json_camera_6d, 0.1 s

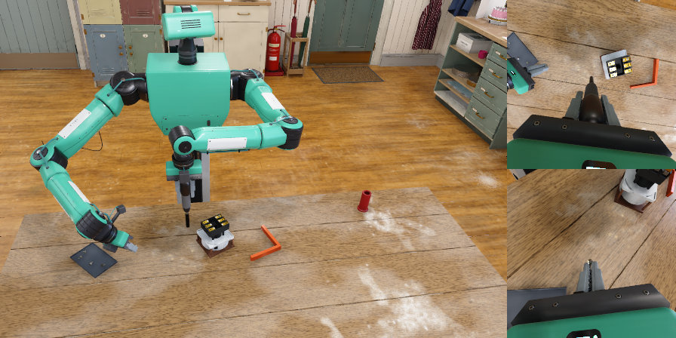R -429 281 1445, 40 51 76, 85 9 -51, 3. L -226 81 1357, -4 81 59, 99 -6 16, 34. Base. Camera 1166, 5 -81 -58
{"right": {"position": [-0.429, 0.281, 1.445], "rotation": [0.329, -0.856, 0.399, 0.855, 0.090, -0.512], "gripper": 0.003}, "left": {"position": [-0.226, 0.081, 1.357], "rotation": [-0.165, -0.584, 0.795, 0.985, -0.061, 0.159], "gripper": 0.034}, "base": [0.000, 0.000, 0.000]}

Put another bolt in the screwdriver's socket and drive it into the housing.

{"right": {"position": [-0.384, 0.273, 1.448], "rotation": [0.356, -0.918, 0.176, 0.766, 0.179, -0.617], "gripper": 0.000}, "left": {"position": [-0.231, 0.092, 1.357], "rotation": [-0.164, -0.588, 0.792, 0.985, -0.053, 0.164], "gripper": 0.025}, "base": [0.000, 0.000, 0.000]}
